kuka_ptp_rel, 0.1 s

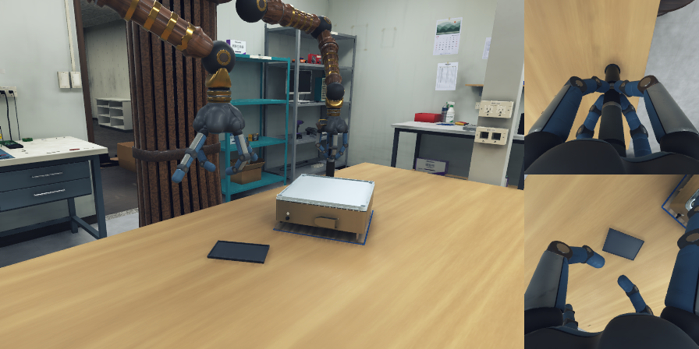R joints 58 88 -125 121 69 -61 60, 514 -282 972, 0 0 -100, 99 16 0, 40, tips 0 -30 163, 146 0 158, 0 30 163, -146 0 158. L joints 90 90 -143 121 -126 47 -89, 337 508 885, 0 0 -100, -71 -70 -1, 22, tips 0 20 177, 18 0 176, 0 -22 178, -23 2 178. Torso joints 525. Base. Camera 1210 -853 1198, -67 70 -25, 72 69 1

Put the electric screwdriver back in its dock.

R: GRIP(40.3)
L: PTP_REL {A1 0.02, A2 0.04, A3 -0.06, A4 -0.13, A5 0.09, A6 -0.14, A7 -0.16}
L: GRIP(7.4)
